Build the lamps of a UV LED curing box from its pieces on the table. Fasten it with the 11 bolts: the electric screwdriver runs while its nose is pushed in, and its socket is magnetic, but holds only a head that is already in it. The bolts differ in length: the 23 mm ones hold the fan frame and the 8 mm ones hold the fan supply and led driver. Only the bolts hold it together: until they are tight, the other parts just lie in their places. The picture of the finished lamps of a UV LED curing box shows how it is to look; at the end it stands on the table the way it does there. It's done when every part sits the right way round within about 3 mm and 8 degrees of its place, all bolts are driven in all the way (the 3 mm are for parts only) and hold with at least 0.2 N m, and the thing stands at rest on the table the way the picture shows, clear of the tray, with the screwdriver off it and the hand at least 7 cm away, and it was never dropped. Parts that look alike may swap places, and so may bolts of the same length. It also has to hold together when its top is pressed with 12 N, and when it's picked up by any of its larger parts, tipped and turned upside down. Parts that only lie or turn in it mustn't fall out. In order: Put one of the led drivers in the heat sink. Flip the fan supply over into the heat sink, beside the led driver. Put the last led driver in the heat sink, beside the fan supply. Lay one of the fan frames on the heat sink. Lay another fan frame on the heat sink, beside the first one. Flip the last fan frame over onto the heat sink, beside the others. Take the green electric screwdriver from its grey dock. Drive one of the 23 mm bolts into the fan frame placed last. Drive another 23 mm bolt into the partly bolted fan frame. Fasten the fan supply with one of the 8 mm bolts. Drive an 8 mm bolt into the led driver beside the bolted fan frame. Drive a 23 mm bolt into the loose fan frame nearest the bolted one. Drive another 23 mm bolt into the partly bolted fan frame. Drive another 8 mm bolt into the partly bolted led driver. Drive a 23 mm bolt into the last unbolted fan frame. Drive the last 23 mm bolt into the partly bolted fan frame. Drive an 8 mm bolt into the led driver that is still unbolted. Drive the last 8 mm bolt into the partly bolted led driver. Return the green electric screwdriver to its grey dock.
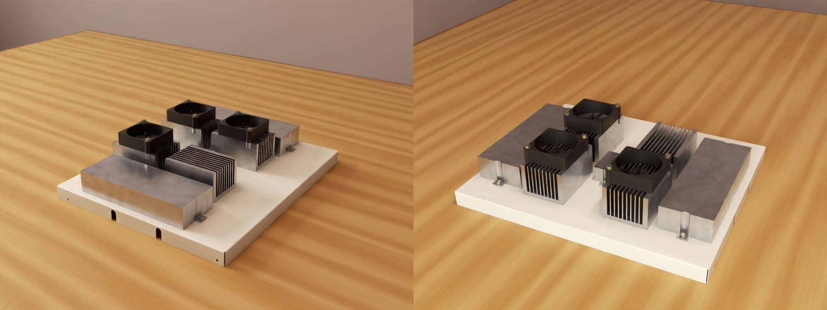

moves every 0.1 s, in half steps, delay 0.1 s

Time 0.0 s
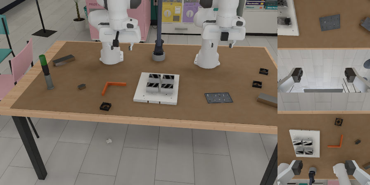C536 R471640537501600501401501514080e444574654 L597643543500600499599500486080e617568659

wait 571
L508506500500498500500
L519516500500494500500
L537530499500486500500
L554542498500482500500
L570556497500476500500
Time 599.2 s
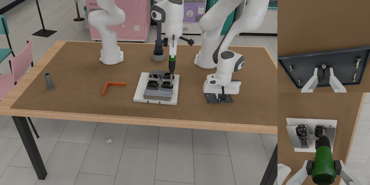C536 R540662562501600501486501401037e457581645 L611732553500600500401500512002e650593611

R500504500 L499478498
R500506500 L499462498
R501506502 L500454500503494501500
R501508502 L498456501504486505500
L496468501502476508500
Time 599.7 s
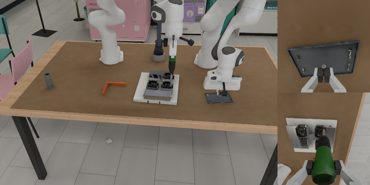C536 R540663562501600501486501401037e457581645 L611724553499600501400499510002e649588617

R500508500500500500500 L496480499503470510500
L494492502504466511500
R498508501 L492496502504464511500
L492498502505464511500
L492498500505466511500
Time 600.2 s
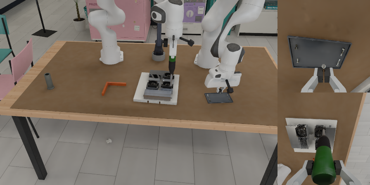C536 R540663563501600501486501401037e457581645 L609720553490599502403490480002e649586621

L492498500508466512500
L492498502508464512500
L494498502509464510500
R498508501 L492496502509464510500
L492496502510466512500
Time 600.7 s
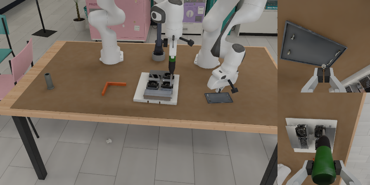C536 R540663562501600501486501401037e457581645 L607720554479598504416484448002e652587622

L494496502510466512500
R500506500 L492496502512466511500
L492496502514466510500
L493498504514466510500
L493496504514466510500
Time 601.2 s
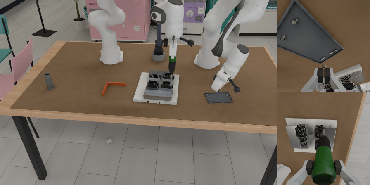C536 R540663562500600501486501401037e457581644 L606719554467594506439483423002e656588623

L493496504514466510500
L492496502516466510500
L494496502518466509500
L495496504518468509500
L495496504518468509500
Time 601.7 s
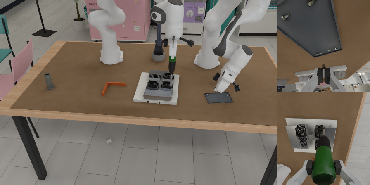C536 R540663562500600501486501401037e457581644 L604717555457590507468492406002e659590625

L493498504518468509500
L492498502519468509500
L491496505520470511500
L493496504520470511500
L493496504522470510500
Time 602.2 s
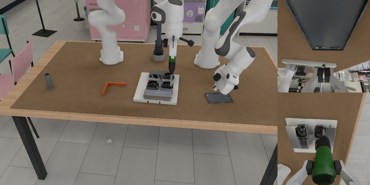C536 R540664562500600501486501401037e457581644 L602717556447585508496507400002e662591626

L492496502521470508500
L493496504521472508500
L494498506524472509500
L493496504524472509500
L493496504526472509500
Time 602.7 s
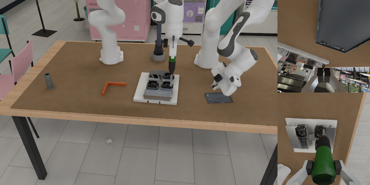C536 R540664562500600501486501401037e457581644 L600716557438578509522529407002e665593626

L493496504526472509500
L493496504526474509500
L493496504526474509500
L493496504526474509500
L493496504528476508500
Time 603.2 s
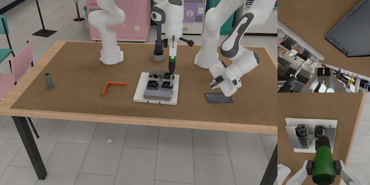C536 R540664562500600501486501401037e457581644 L598715558430570510541552425002e667594627

L493496504528476508500
L493496504530476508500
L493496504530476508500
L493496504530478508500
L493496504530480508500
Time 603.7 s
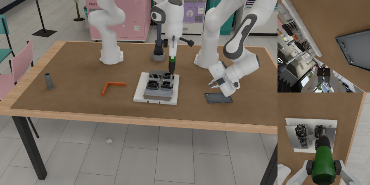C536 R540664562501600501486501401037e457581644 L596714559422562511550572452002e668595626

L493496504530480508500
L491496505531480507500
L493496504531480507500
L493496504532480509500
L495496504532482509500
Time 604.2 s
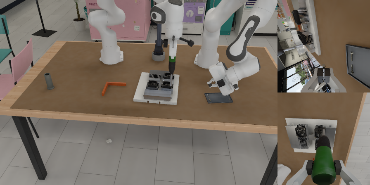C536 R540664562500600501486501401037e457581644 L594713561416553512551584485002e668596625

L493496504534482508500
L493496504533484506500
L493496504533484506500
L493496504533484506500
L492496502534486508500
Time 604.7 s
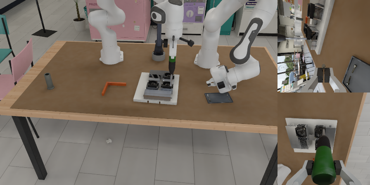C536 R540664562500600501486501401037e457581644 L593712562411543513545587520002e668597624

L492496502534486508500
L495496504536488508500
L495496504535488506500e505510494
L495496504535488506500
L493496504536488508500
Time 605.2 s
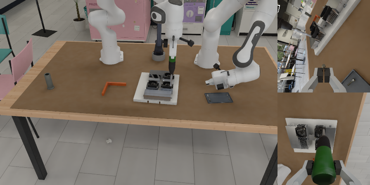C536 R540664562500600501486501401037e457581644 L591711563407533514535578552002e668599622

L492496502536490508500
L494498502536492508500
L494496502536492508500
L495496504536492508500
L494496502536494508500
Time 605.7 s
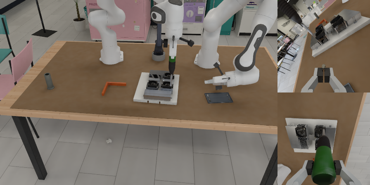C536 R540664562500600501486501401037e457581644 L589710563403521514524557578002e669602620

L494496502536494508500
L492496502538494507500
L495496504538496507500
L493496504538498507500
L495496504536498508500e506514494
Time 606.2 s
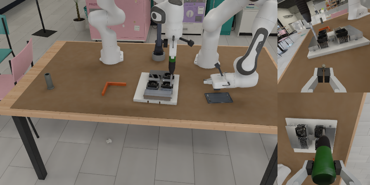C536 R540664562501600501486501401037e457581644 L588709564402510515517528594002e669604617

L490496503533498506500
L487496504531498505500
L476496505522498504500
L472498504513498502500
L475498506507500502500
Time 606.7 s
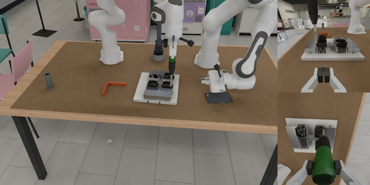C536 R540664562501600501486501401037e457581644 L584708565401502515515503599002e669607615

L480498504
L489500504
L494500502
hold
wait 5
R499506498
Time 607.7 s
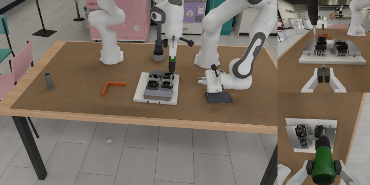C536 R540664562501600501486501401037e457581644 L580708566401501515515501599002e669607613

hold
R498508501
R498508501
R498510501
hold
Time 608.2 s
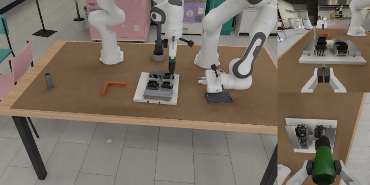C536 R540664562501600501486501401037e457581644 L580708566401501515515501599002e669607613

hold
R500508500
hold
hold
hold
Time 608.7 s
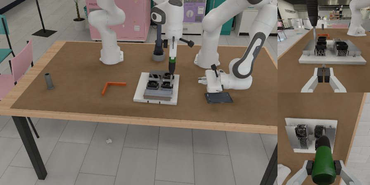C536 R540664562500600501486501401037e457582644 L580708566401501515515501599002e669607613

hold
hold
R498508501
hold
hold
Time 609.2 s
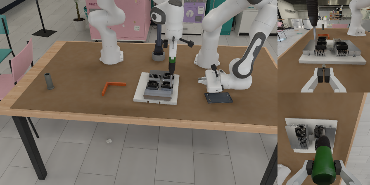C536 R540665562501600501486501401037e457582644 L580708566401501515515501599002e669607613

R498508501
hold
R498508501
hold
hold
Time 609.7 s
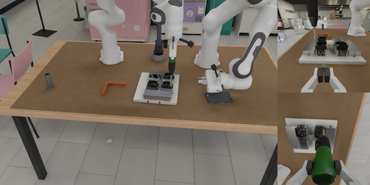C536 R540665562501600501486501401037e457582644 L580708566401501515515501599002e669607613

hold
hold
hold
hold
hold
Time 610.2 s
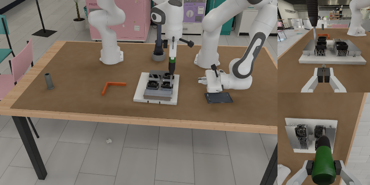C536 R540665562501600501486501401037e457582644 L580708566401501515515501599002e669607613

hold
hold
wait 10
R499504498
R500498500
R498494501
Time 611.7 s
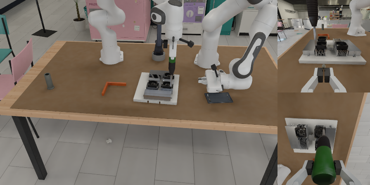C536 R540665562501600501486501401037e457582644 L580708566401501515515501599002e669607613

R499488503
R497484505
R490478516
R482480531
R472488544
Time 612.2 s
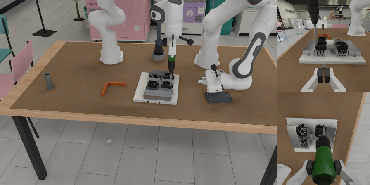C536 R539662564500600501486501401037e456580647 L580708566401501515515501599002e669607613

R463494556
R465498551
R475498535
R486500517
hold
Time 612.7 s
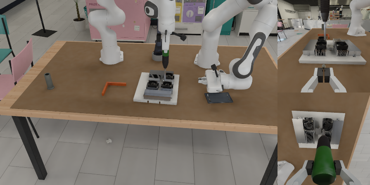C536 R531661576501600500486501401037e453573660 L580708566401501515515501599002e669607613

R501498502
hold
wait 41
R500498500
hold
R498500501
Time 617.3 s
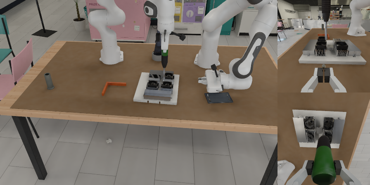C536 R530661576500600501486501401037e453573661 L580708566401501515515501599002e669607613

R498502501
R498504501
R500504500
R500506500
R500504500
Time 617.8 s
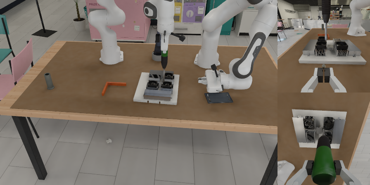C536 R530663576500600501486501401037e453573661 L580708566401501515515501599002e669607613

R501504502
R501504502
hold
R500506500
hold
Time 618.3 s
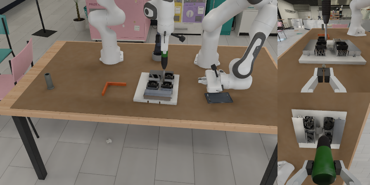C536 R530663577500600500486500401037e453573661 L580708566401501515515501599002e669607613

R500506500
hold
hold
hold
R500506500
